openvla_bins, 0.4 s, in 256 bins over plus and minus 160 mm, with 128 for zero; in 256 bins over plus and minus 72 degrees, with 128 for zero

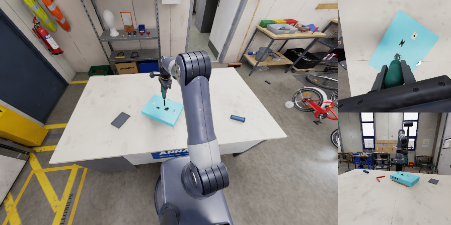R -42 -143 811, -14 63 76, -40 -74 54, 31. Base. Head -6 54. Camera 842, 0 -59 -81

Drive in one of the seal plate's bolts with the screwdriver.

146 144 138 127 128 129 0 128 128 128 128 128
